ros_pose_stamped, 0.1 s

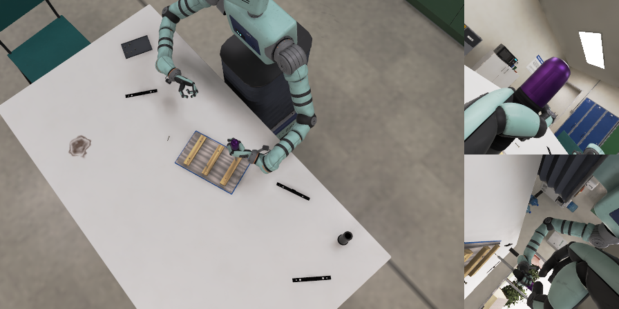R 448 -7 162, 54 83 -13, -84 54 0, 2, tips 15 29 90, 15 51 91, 5 36 62. L 448 285 209, -19 -97 12, -98 18 -13, 0, tips 31 -53 87, 16 -28 62, 5 -27 61. Base. Camera 833 875 1909, -19 -29 -94, -76 65 -5
right_pose: {position: {x: 0.4482, y: -0.0066, z: 0.1621}, orientation: {x: -0.359, y: 0.661, z: 0.315, w: 0.578}}
right_gripper: {position: 0.0024}
right_thumb: {thumb_x: 0.0146, thumb_y: 0.0287, thumb_z: 0.0900}
right_index: {index_x: 0.0154, index_y: 0.0510, index_z: 0.0914}
right_middle: {middle_x: 0.0055, middle_y: 0.0364, middle_z: 0.0620}
left_pose: {position: {x: 0.4478, y: 0.2846, z: 0.2092}, orientation: {x: 0.388, y: -0.537, z: 0.512, w: 0.547}}
left_gripper: {position: 0.0000}
left_thumb: {thumb_x: 0.0310, thumb_y: -0.0528, thumb_z: 0.0869}
left_index: {index_x: 0.0162, index_y: -0.0282, index_z: 0.0620}
left_middle: {middle_x: 0.0046, middle_y: -0.0270, middle_z: 0.0613}
base: {forward: 0.0000, left: 0.0000, turn_left: 0.000}

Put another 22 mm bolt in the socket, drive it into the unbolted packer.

right_pose: {position: {x: 0.4481, y: -0.0069, z: 0.1622}, orientation: {x: -0.358, y: 0.661, z: 0.316, w: 0.579}}
right_gripper: {position: 0.0018}
right_thumb: {thumb_x: 0.0146, thumb_y: 0.0295, thumb_z: 0.0900}
right_index: {index_x: 0.0154, index_y: 0.0511, index_z: 0.0914}
right_middle: {middle_x: 0.0055, middle_y: 0.0364, middle_z: 0.0621}
left_pose: {position: {x: 0.4468, y: 0.2845, z: 0.2066}, orientation: {x: 0.389, y: -0.539, z: 0.510, w: 0.545}}
left_thumb: {thumb_x: 0.0288, thumb_y: -0.0637, thumb_z: 0.0799}
left_index: {index_x: 0.0182, index_y: -0.0381, index_z: 0.0422}
left_middle: {middle_x: 0.0045, middle_y: -0.0380, middle_z: 0.0473}
base: {forward: 0.0000, left: 0.0002, turn_left: 0.000}
